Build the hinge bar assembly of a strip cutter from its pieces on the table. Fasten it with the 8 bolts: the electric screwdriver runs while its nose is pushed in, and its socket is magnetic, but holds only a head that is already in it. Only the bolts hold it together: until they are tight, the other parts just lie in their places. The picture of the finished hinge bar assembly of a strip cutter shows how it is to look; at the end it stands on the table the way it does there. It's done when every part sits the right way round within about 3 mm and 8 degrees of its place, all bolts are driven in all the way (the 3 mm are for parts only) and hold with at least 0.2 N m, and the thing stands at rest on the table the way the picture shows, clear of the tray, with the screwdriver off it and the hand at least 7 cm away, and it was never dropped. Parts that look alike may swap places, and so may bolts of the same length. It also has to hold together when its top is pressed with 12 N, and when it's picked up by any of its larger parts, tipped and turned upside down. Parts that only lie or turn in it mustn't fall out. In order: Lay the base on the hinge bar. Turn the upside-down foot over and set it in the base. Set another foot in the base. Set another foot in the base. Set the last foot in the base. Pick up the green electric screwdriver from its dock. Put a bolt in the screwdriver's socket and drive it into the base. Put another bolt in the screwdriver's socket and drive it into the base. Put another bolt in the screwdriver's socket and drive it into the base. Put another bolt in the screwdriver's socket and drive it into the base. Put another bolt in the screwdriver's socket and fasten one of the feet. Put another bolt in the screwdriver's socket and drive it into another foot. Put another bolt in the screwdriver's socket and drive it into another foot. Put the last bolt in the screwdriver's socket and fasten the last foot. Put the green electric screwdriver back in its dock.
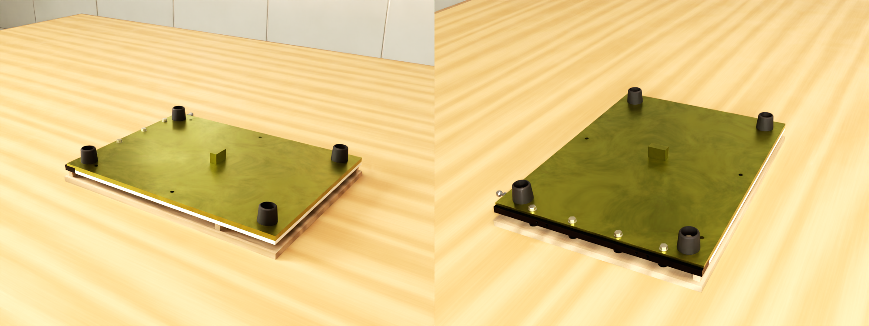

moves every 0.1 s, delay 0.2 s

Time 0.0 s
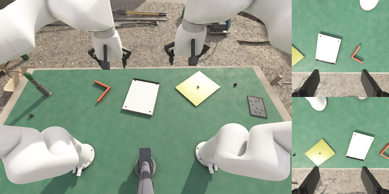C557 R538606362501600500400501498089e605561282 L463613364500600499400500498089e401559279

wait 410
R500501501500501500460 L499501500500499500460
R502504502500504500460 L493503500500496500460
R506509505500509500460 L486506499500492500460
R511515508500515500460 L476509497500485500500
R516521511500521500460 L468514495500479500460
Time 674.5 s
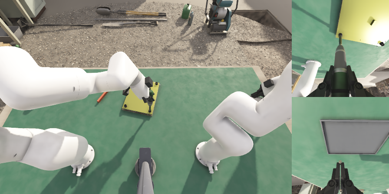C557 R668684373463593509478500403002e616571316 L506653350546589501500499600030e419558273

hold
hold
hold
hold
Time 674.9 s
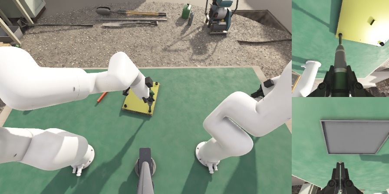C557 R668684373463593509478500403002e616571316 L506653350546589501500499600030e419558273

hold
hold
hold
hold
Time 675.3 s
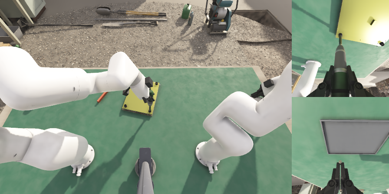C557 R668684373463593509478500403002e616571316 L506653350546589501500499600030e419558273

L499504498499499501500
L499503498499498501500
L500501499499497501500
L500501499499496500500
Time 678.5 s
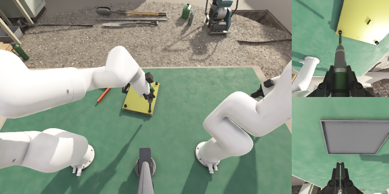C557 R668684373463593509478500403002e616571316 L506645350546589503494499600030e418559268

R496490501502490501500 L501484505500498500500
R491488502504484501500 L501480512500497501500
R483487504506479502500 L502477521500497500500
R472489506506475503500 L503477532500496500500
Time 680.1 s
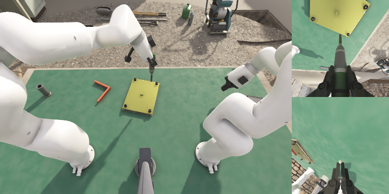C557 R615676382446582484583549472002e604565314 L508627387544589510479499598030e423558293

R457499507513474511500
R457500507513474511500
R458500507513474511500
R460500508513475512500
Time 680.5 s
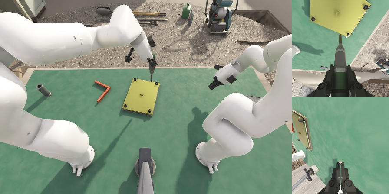C557 R596676384441577476576563515002e603566316 L508627387544589510479499598030e423558293

R461499508514476512500
R460499508514476513500e507507510
R459499508515476514500
R460501507514478514500
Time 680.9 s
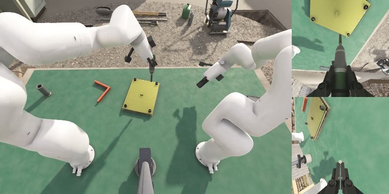C557 R578675388438572469551567554002e605568321 L508627387544589510479499598030e423558293

R457500508515478514500
R456501507515477515500
R459500509516478516500
R460499507515479516500
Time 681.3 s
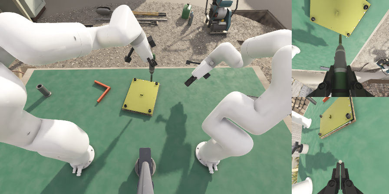C557 R560676391435566462513559580002e607573327 L508627387544589510479499598030e423558293

R459498507516479517500
R459497507516480517500
R460498507516481517500
R457497505516481518500
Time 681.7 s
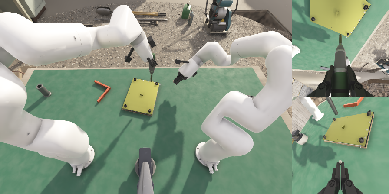C557 R543675394433559456473537589002e609580335 L508627387544589510479499598030e423558293

R459498503515483517500
R462498499512487514500
R467499494509491510500
R472500490505495505500
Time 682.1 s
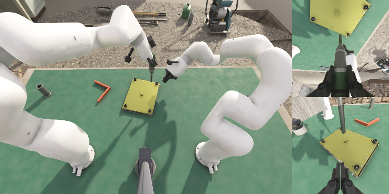C557 R525674395431552450445508583002e609589343 L508627387544589510479499598030e423558293

R476500487502498502500
R479501486
R485501489
R489500491
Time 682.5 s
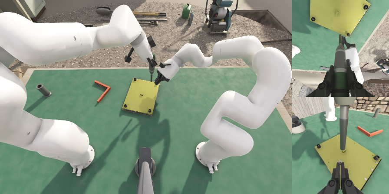C557 R514674390431551449441501581002e607589344 L508627387544589510479499598030e423558293

R493500495501500500500
hold
hold
hold
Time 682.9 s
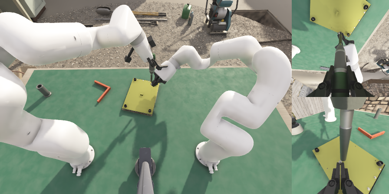C557 R511675388431552449441500581002e606588344 L508627387544589510479499598030e423558293

hold
hold
hold
hold
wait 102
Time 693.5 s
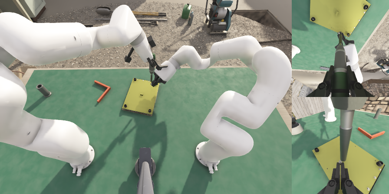C557 R511675388431552449441500581002e606588344 L508627387544589510479499598030e423558293

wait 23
R500498500500499500500
R499496501500498500500
R498494503500496500500
R498494504500495500500
R500494504500496500500
R500495502500497500500
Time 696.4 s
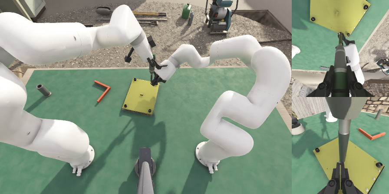C557 R510673389433552446437500578002e605589345 L508627387544589510479499598030e423558293

R500496500
R500496501
hold
R500498500
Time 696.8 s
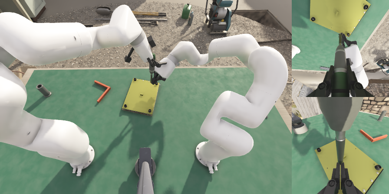C557 R510671389435552444435500576002e604589346 L508627387544589510479499598030e423558293

hold
R500499500500502500500
R501499500500505500500
R501499499500508500500
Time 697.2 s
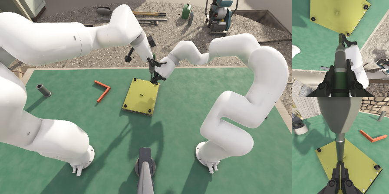C557 R510670390435552444435500576002e605589345 L508627387544589510479499598030e423558293

R500499499500508500500
R500499499500508500500
R500499499500508500500
R500500499500508500500
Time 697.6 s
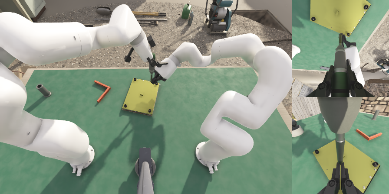C557 R510670389429552452444500583002e607585341 L508627387544589510479499598030e423558293

R501500499500509500500
R501499499500509501500
R501500499500507501500
R500500500500505500500
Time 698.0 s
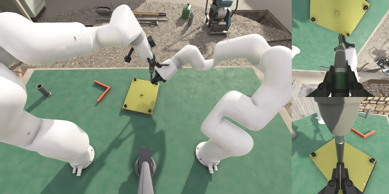C557 R511670389424552461455500589002e609582337 L508627387544589510480499598030e423558293

R500500500500503500500
hold
R501500500
hold
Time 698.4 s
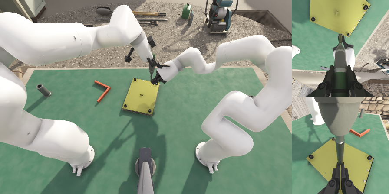C557 R511670389421552467461500592002e610581335 L508627387544589510480499598030e423558293

hold
L500499500499500500500
hold
hold
hold
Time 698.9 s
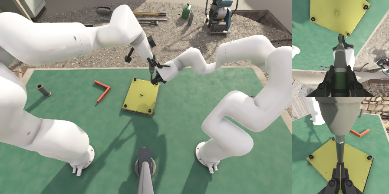C557 R511670389421552466461500592002e610581335 L508627387544589510480499598030e423558293

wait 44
R500501500500500500504
hold
hold
hold
hold
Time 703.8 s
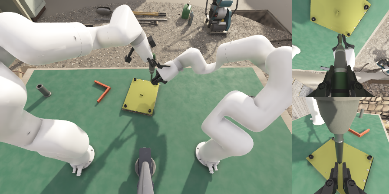C557 R511670389421552466461500592010e610581335 L508627387544589510480500598030e423558293

R502500501
R507500503
R515499507
R522497509
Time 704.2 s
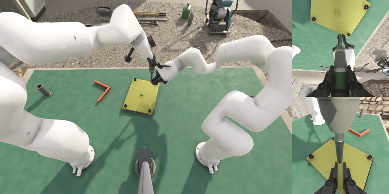C557 R512670389421552466461500592010e610581335 L508627387544589510480500598030e423558293

R531495511
R538494509499500500540
R545491505499500500540
R549487499500500500540
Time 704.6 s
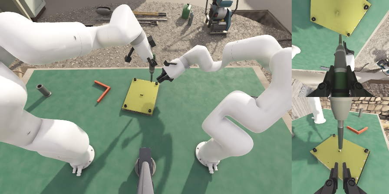C557 R525668393421552467461500592011e613580332 L508627387544589510479500598030e423558293

R549486492500500500536
R548485487 L499500499
R548486485 L495501496500501500500
R547486486 L490502492500503500500
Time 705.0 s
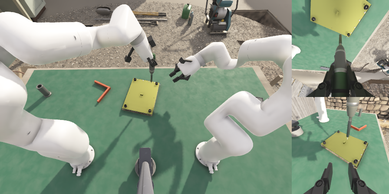C557 R546663391421552468462500592046e617575321 L508627387544589510480500598030e423558293

R546486484 L482503487500504500500
R547485483 L474505481500506500500
R548483484e504496482 L466507477500507500500
R549482486 L462509475500508501500
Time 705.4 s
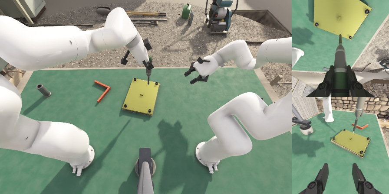C557 R567656384421552468462500592055e617570312 L501629381545589507486499599030e422557285

R549482485 L461511475500509501500
R547483485 L462512475499510500500
R541486487 L462512474499509500500
R533489489 L463512475499508500500
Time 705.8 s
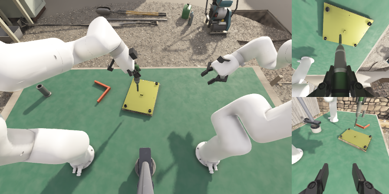C557 R588649377421552468462500593055e618569305 L484634370545589502499499600030e420559272

R524493492 L469514478499507500500
R516496495 L475516483499506501500
L485516488500504501500
L492514493500502500500
